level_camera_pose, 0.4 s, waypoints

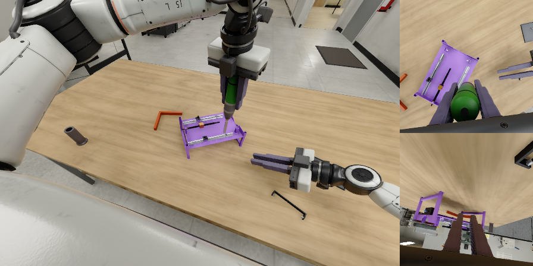R 210 460 262, -75 45 49, -53 4 -85, 16. L 100 267 355, 13 98 15, 77 0 -64, 37. Base. Head 18 50. Camera 541, 0 76 65, 100 0 0
R552615316425545549447504415016 L525567339513598515577500436037 B500500500 E500500

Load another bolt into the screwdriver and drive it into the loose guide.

R575617319442573537472524407008 L522563361510598518587500451000
